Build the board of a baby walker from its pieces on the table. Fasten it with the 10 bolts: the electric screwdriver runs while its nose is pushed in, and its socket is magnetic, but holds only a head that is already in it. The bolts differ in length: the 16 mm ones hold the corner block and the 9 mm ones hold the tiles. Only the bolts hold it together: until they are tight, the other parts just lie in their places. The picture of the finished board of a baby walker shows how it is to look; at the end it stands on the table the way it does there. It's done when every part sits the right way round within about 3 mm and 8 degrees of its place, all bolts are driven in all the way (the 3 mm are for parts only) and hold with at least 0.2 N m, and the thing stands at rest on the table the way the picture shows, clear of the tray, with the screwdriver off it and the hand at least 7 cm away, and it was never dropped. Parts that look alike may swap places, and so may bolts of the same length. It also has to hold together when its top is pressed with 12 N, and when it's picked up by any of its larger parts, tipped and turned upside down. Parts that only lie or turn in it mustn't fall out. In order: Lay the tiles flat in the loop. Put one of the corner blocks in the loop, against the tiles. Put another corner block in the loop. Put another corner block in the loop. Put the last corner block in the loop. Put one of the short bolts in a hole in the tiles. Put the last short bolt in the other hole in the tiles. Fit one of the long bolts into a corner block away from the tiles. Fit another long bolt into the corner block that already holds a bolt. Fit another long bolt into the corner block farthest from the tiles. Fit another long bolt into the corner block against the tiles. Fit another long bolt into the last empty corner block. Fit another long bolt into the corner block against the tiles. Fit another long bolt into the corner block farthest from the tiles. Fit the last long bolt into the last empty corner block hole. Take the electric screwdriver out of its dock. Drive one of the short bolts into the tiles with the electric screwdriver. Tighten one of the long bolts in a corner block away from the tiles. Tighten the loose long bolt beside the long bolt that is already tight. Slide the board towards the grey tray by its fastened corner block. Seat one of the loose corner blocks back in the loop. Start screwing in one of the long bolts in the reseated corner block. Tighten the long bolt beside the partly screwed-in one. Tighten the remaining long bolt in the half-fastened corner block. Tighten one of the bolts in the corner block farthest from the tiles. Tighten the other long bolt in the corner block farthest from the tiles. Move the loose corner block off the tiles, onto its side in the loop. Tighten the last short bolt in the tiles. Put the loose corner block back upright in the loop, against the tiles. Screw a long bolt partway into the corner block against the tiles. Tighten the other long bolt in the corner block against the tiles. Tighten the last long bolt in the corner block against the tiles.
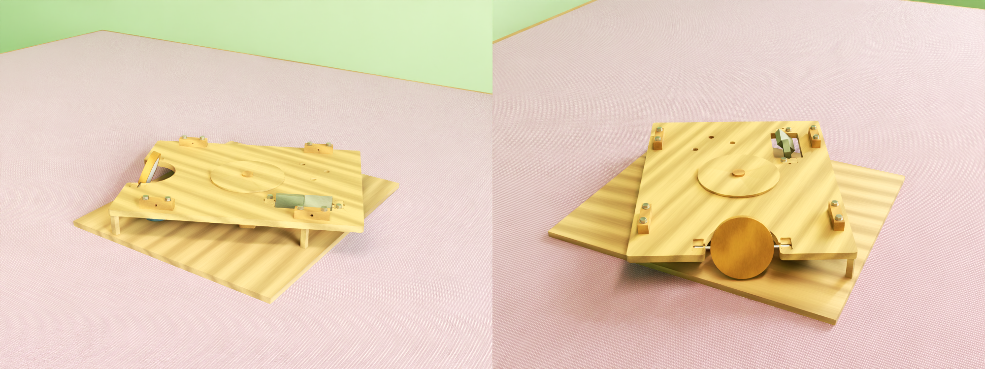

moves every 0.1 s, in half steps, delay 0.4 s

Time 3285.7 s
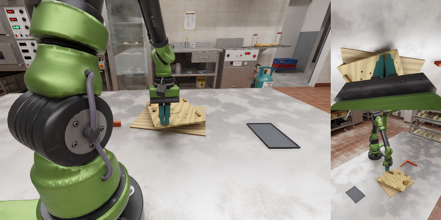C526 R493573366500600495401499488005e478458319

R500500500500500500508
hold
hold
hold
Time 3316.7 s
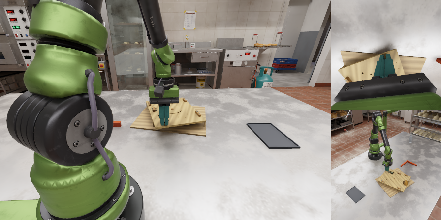C526 R493573366500600496400500494005e477458319

R497526494497512500500
R497526494497522500500
R495526493497526500500
R495526493497528500500
R495526493497530503500
R495524493497530503500
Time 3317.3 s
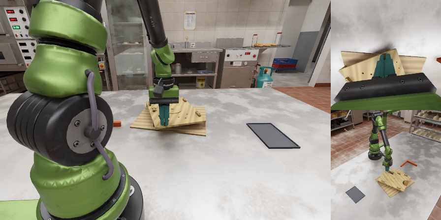C526 R493573366500600496400500498005e477457319

R495524493496530502500
R495524493496530502500
R495524493496530502500
R495524493496530502500
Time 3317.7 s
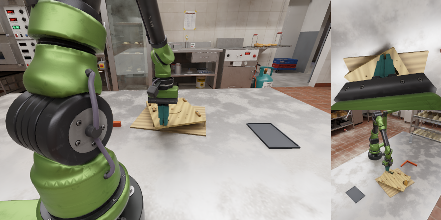C526 R493573366499600496401500516005e476457319

R495524493496528502500
R497524494496528502500
R497524494496530502500
R497524494496530502500
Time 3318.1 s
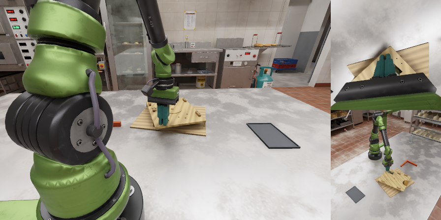C526 R492573366498600497407500536005e475457320

R497524494496530502500
R495524493497528503500
R495524493497528503500
R495524493496530502500
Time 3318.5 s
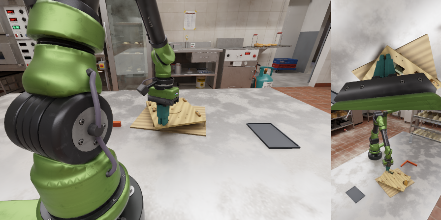C526 R492573366498600497415500553005e474458320

R494524495496530502500
R494524495496528502500
R494524495497528503500
R494524495497528503500
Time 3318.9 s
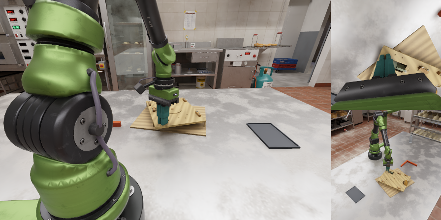C526 R492573366497600498428499569005e474457320

R494524495497528503500
R496526496496524502500
R497526494496514502500
hold
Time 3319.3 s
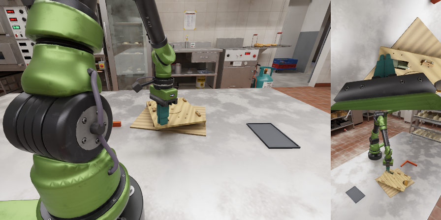C526 R492573367496600498443499582005e473458321

hold
R495526493499502501500
hold
hold
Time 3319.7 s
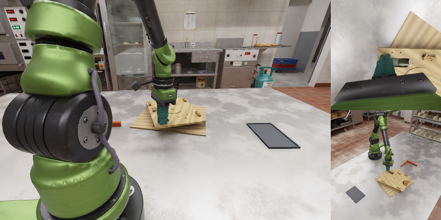C526 R491573367496600498456500590005e472458321

hold
R497524494
R497520494
R498516496
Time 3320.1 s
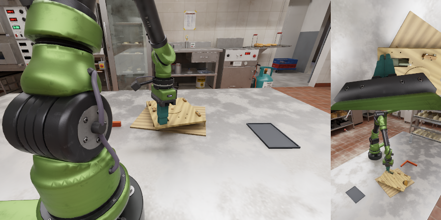C526 R491573367496600499457499590005e472457321

R498510496
R500506497
R500502500
R500500500
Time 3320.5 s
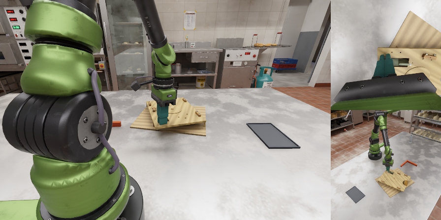C526 R491573367496600499457499590005e472457321

hold
hold
hold
hold
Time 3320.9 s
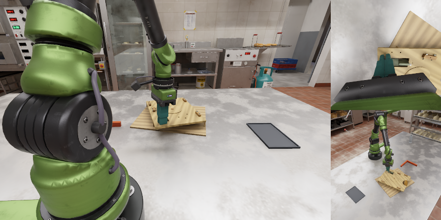C526 R491573367496600498457500590005e472458321

hold
hold
R500500500499500501514
R500500500499500501507
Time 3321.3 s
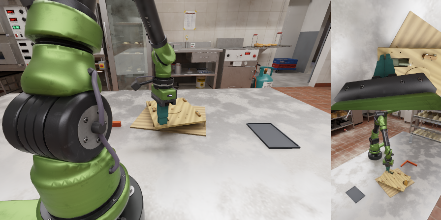C526 R491573367496600498457500590005e472458321

hold
hold
hold
hold
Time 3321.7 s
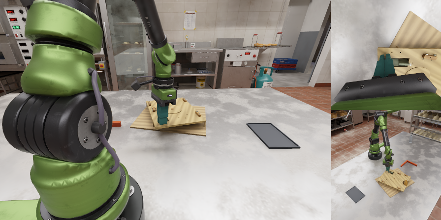C526 R491573367496600498457500590005e472458321

hold
hold
hold
hold
